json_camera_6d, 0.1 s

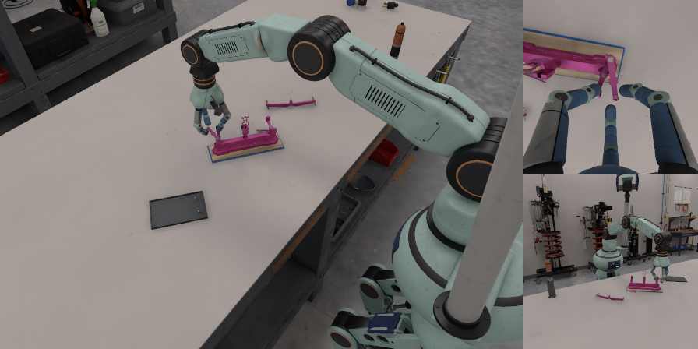R -152 -143 1169, 1 69 72, -100 -4 6, 32, tips 0 -25 147, 20 12 146, -20 12 146. Base. Camera 836, -1 -69 -73
{"arm": {"position": [-0.152, -0.143, 1.169], "rotation": [-0.070, 0.722, -0.688, -0.997, -0.044, 0.056], "gripper": 0.032, "thumb": [0.000, -0.025, 0.147], "index": [0.020, 0.012, 0.146], "middle": [-0.020, 0.012, 0.146]}, "base": [0.000, 0.000, 0.000]}

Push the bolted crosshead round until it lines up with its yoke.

{"arm": {"position": [-0.157, -0.141, 1.167], "rotation": [0.026, 0.724, -0.690, -1.000, 0.026, -0.010], "gripper": 0.031, "thumb": [0.000, -0.024, 0.147], "index": [0.021, 0.012, 0.146], "middle": [-0.021, 0.012, 0.146]}, "base": [0.000, 0.000, 0.000]}
